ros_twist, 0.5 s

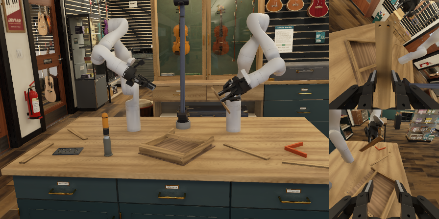R 482 -116 373, -1 85 -53, 100 3 3, 48. L 383 249 296, -1 -88 -48, -69 -35 64, 31. Camera 2002 176 633, -96 -14 -24, -14 99 -4

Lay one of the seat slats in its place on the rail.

right_twist: {linear: {x: 0.035, y: 0.050, z: -0.008}, angular: {x: 0.40, y: 0.55, z: -0.26}}
right_gripper: {position: 0.048}
left_twist: {linear: {x: 0.096, y: -0.210, z: 0.043}, angular: {x: -0.51, y: -0.03, z: -0.01}}
left_gripper: {position: 0.022}
